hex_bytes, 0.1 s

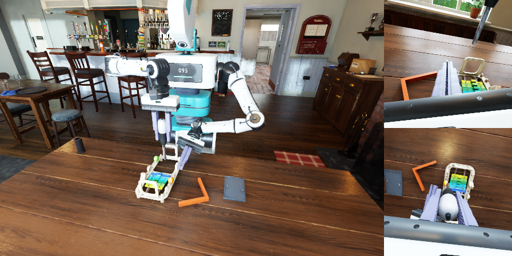R -110 352 627, 0 100 0, -98 0 20, 34. L -46 514 653, -30 28 -91, -92 -33 21, 2. Base. Camera 644, 0 45 89, 100 -1 0

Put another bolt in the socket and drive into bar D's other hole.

7EC7FA80E800800800CF38058737FD7F584F90BFFF800800800
